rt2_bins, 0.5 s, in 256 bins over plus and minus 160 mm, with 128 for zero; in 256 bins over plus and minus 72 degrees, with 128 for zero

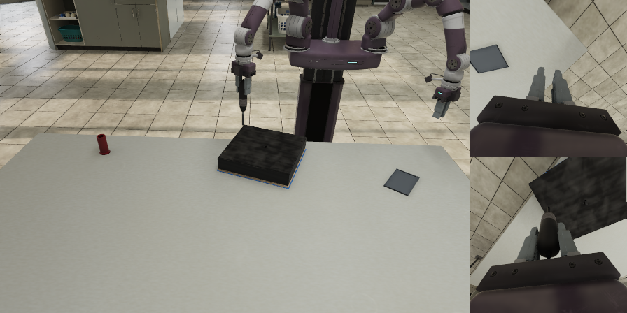R 396 -437 291, 0 0 -100, 59 81 1, 35. L 421 396 213, 1 0 -100, -50 87 0, 18. Base. Camera 1755 -395 877, -82 -5 -56, -6 100 0

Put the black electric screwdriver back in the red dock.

0 116 57 131 128 128 111 187 128 127 128 128 128 128 206 128 128 128
